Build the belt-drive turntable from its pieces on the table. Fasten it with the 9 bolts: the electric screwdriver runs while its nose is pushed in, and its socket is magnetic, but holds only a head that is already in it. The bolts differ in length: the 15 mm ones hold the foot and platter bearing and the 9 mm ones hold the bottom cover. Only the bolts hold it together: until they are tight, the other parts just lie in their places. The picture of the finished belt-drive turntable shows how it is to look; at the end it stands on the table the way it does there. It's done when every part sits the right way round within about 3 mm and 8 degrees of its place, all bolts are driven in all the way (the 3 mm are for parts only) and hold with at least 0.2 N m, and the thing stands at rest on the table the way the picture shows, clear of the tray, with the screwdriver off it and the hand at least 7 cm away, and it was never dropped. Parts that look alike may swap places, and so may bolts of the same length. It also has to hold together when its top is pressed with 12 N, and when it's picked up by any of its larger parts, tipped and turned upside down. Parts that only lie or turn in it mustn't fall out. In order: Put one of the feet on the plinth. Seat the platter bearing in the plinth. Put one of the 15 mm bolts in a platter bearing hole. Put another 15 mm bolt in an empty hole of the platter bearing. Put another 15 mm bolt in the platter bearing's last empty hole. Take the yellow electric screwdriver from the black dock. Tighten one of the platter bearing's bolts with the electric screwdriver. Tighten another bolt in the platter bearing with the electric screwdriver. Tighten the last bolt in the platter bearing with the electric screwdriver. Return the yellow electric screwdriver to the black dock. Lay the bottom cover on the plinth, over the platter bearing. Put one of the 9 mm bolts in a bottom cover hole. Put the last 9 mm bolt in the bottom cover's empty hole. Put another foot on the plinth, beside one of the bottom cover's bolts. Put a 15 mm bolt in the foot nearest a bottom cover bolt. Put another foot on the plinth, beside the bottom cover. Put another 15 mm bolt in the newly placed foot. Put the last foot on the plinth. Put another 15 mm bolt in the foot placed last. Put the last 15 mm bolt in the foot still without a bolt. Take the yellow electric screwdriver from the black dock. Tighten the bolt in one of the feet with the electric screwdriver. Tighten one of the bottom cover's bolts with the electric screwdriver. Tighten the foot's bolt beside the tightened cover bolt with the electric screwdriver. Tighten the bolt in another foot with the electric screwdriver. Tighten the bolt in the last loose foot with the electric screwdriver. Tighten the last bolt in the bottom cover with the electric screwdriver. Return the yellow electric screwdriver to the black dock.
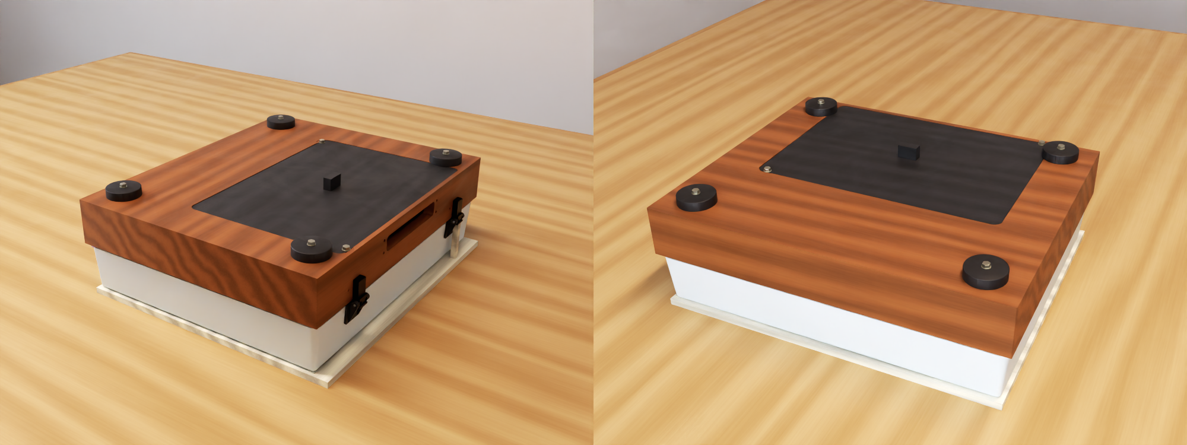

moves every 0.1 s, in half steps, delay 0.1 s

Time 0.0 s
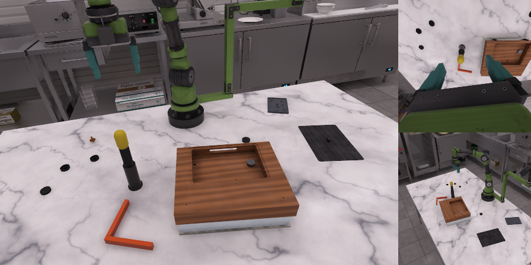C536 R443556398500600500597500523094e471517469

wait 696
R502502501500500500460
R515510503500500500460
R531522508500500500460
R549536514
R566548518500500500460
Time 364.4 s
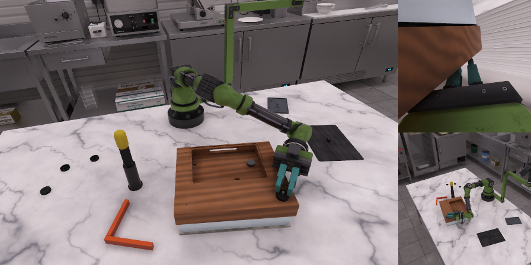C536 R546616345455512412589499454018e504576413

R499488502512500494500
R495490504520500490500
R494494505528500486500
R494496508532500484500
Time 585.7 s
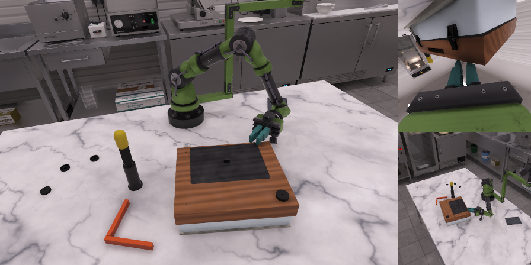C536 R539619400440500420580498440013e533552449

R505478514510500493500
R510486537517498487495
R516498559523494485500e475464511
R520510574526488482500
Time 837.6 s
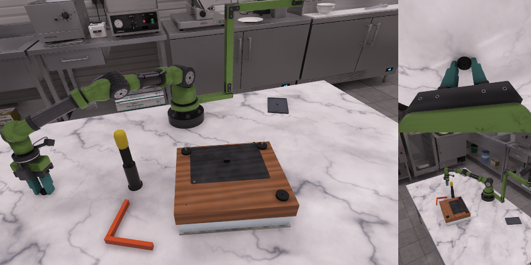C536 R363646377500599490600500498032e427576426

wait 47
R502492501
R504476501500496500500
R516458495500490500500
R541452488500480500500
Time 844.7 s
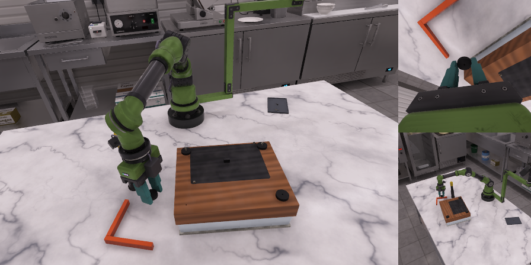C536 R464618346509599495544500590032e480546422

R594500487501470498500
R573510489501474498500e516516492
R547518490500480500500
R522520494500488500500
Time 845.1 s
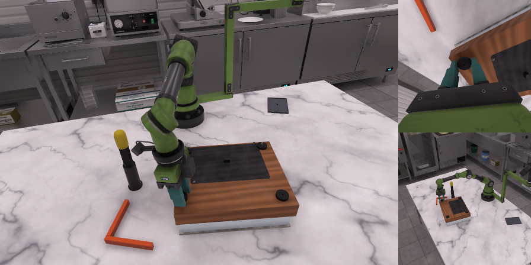C536 R485618343510599498522500598032e487548420

R508518496
hold
hold
hold
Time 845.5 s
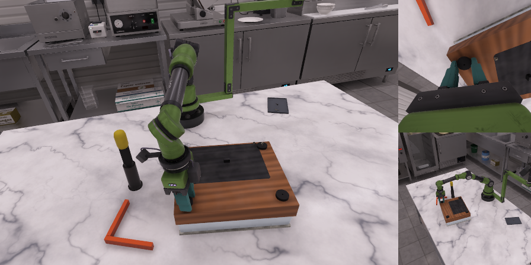C536 R487621342510599499518500598032e488551419

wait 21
R500502500
R498504499
R498506499
R500506497
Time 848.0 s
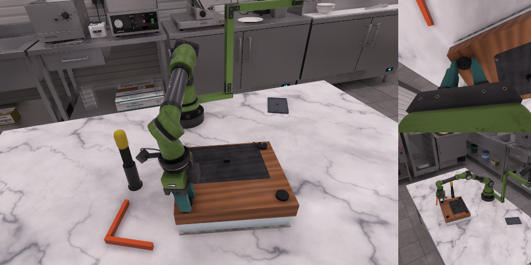C536 R486621342510599499518500598032e487551419

hold
R500502500
hold
hold
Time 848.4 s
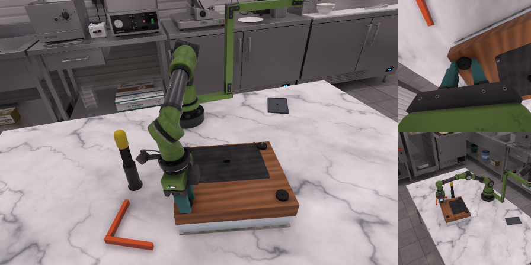C536 R486622341510599498518500598032e487551419

hold
hold
hold
hold
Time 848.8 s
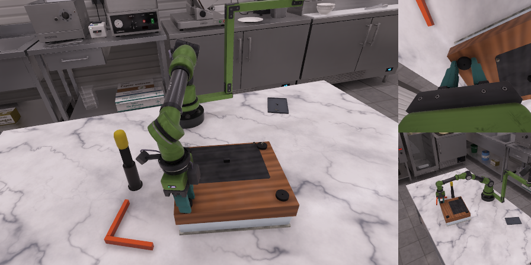C536 R486622342510599498518500598032e487551419

hold
hold
hold
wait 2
R500502500498500499514
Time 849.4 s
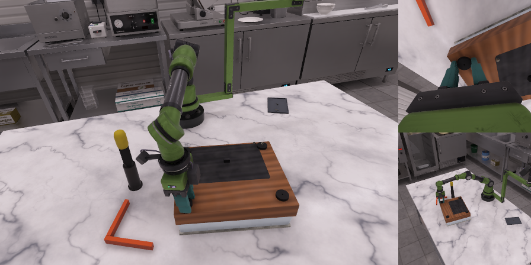C536 R486622342510599498518500598032e487551419

R500502500498500499510
hold
hold
R500502500
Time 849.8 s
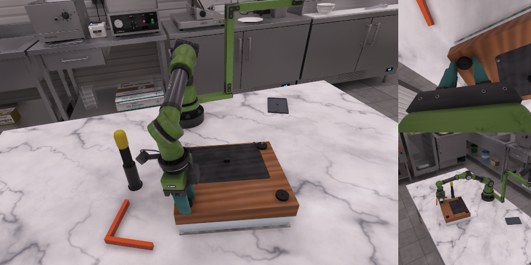C536 R486622341511599498518500598037e487551419

hold
hold
hold
hold
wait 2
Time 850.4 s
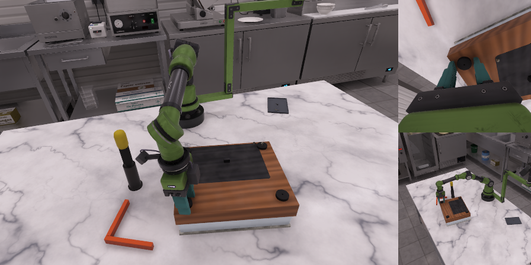C536 R486622342511599498518500598042e487551419

hold
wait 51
R500500500500500500495
R501488498
R502470497
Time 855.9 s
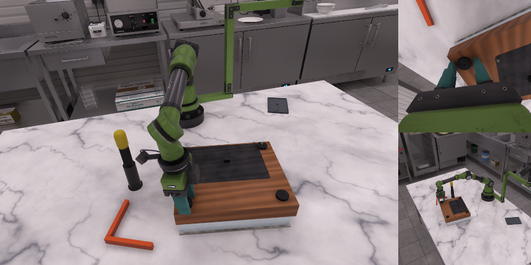C536 R486622342511599498518500598042e487551419

R512450494498498499500
R526440492496498495500
R552444486495498489500
R579458483492498484500
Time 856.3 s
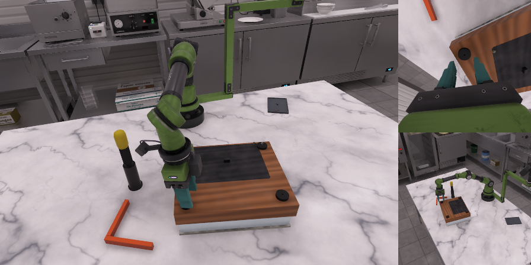C536 R488614341511599497518501598042e487550419

R597478482491498481495
R603490481491498479495
R603500484492498477495
R604500486493500475495
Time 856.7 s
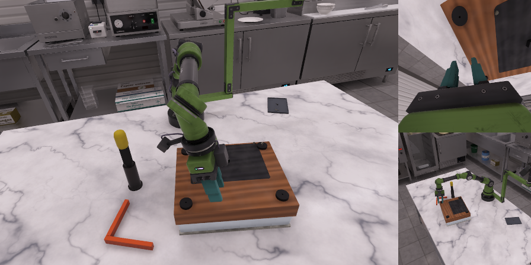C536 R508607337525596492516504599032e490551419

R603502491495502476495
R604504494495502476495
R604508496495502476495e519508501
R607510499496502475495
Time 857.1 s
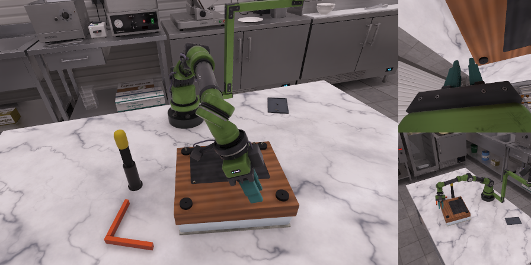C536 R530607335541590487518506598022e495554419

R606510500496504475495
R606508503496506475496
R604510506498506476500
R605512509500508476500
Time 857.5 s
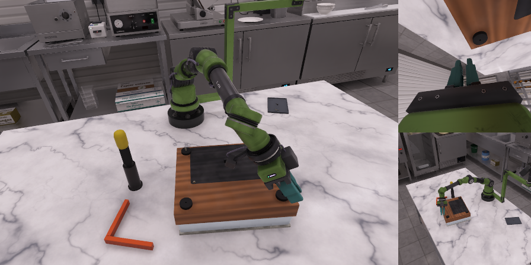C536 R553609335556581484522505597013e501556419

R605512512500510476500
R604514514502510474500
R603514515502512474500
R600514519503516475500
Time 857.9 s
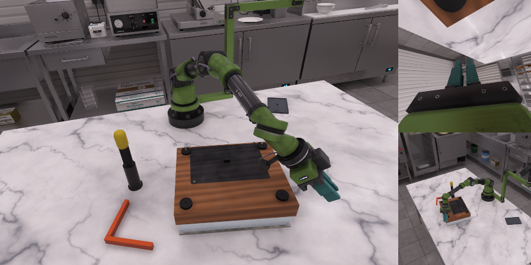C536 R575612337569570480528499596013e508560420

R601514524505518476500
R599514527505520476500
R596516535508524476500e533504519
R591520541511528478500
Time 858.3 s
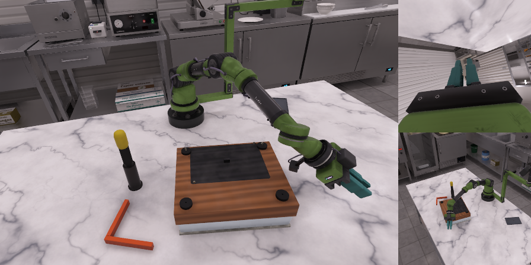C536 R596615342577557473539490591013e516562423

R589522548514532481500
R584526554515534483500
R571530566517536487500
R555530577520538493500
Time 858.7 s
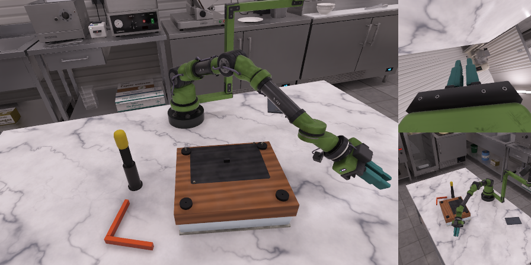C536 R615620352578549460556475579013e524563429

R542528588522534496500
R534526596522530501500e539476563
R523526601522528504500e531474562
R515522602522524506500
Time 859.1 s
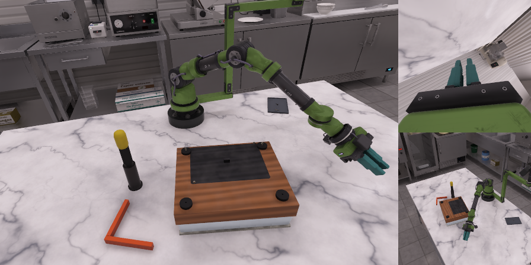C536 R625625368569553451571463560013e532559440

R506522604521520508500
R502520606520516510500
R501520607520512510500
R496518604522510511500
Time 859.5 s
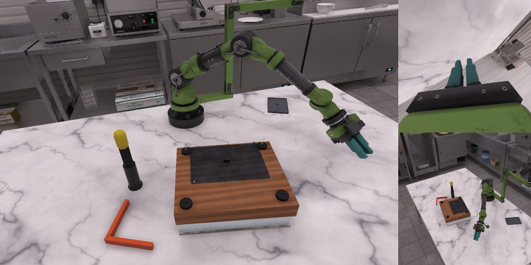C536 R628631393557565450582458539013e534553449

R492516603521508513500
R489516603519508511500
R486512604519506511500
R483510601518504513500
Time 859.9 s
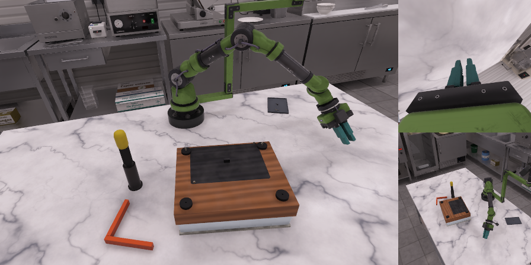C536 R626634415548576457588460527013e535549455

R479506601517502515500
R477506602517502515500
R475504603517500515500
R471506600517500515500
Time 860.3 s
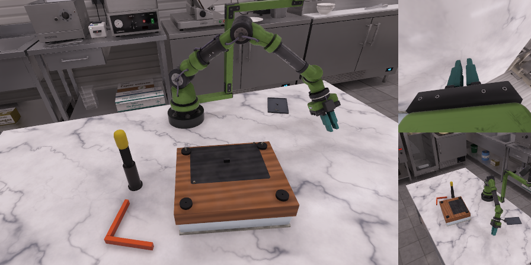C536 R622636437539585466592466521013e534545461

R469502601517498515500e495488511
R466500601515498516500
R463498599514498518500e495492504
R459500597514496518500
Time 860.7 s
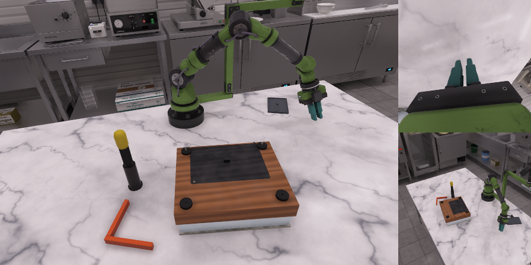C536 R616636456531592476595473518013e532542464

R456502591514496518500e497498498
R456500591514494518500
R451500588511494518500
R446500587511494518500e500500503
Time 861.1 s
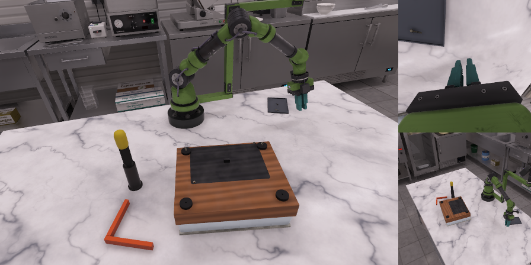C536 R606636478518598487597485519013e532541465

R444502583511494518500
R445506576511492518500e503504500
R452516562509492514500
R466528540505496511500e512514497
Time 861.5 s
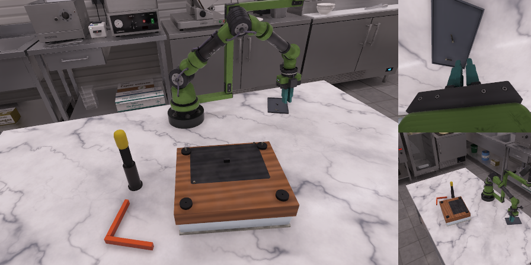C536 R594637496506600496597496523013e532541466

R479530522
R491524509e512518487
R499516502
R501506498502500501500
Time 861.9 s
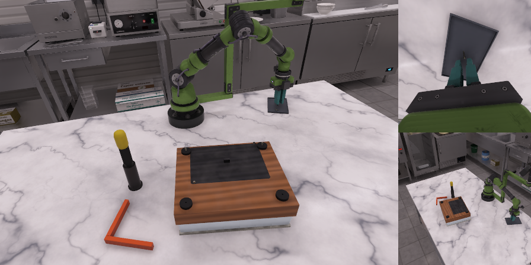C536 R589642502501600498597500525013e535544466

hold
hold
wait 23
R500502500500502500500
R500504500500504500500
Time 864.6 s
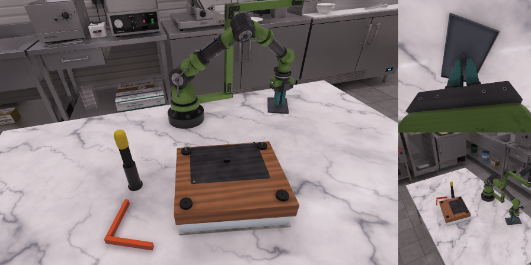C536 R590643502500600498597500525013e535545465

R500506500500504500500
R502506501500506500500
R502506501
R502506501
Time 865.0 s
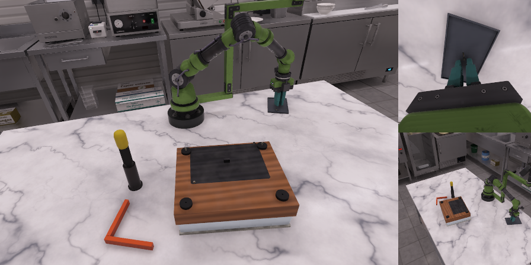C536 R590644502500600498598500522013e536545465

R500506500
R500508500
R500508500
R500506500
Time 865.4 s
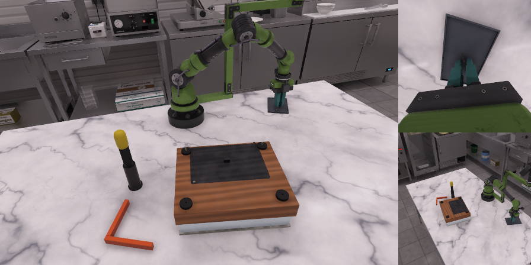C536 R590645502500600498598500521013e536546465

R500504500
hold
R500502500500500500495
hold
R500502500500500500495
hold
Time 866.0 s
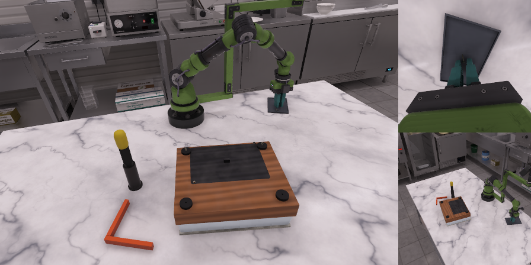C536 R590646502500600498598500521013e536546465

R500502500500500500497
hold
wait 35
R500496500
R500482500
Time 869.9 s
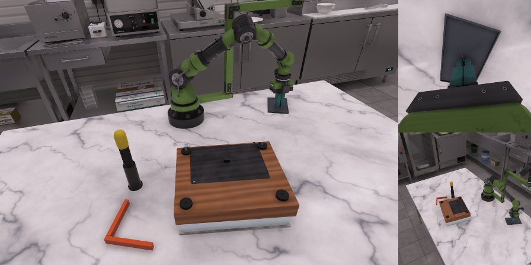C536 R590646502500600499598500521006e536546465

R495468489
R489460467500502500500
R481460444498504499500
R474464424496510499500
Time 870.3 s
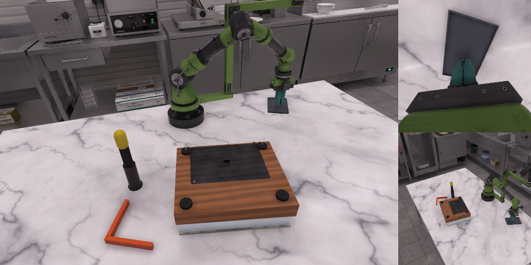C536 R589641500501600498598500521006e533543464

R469470410493514500500
R466472404488514499500
R465472403481516499500e451466489
R467474402477516498500
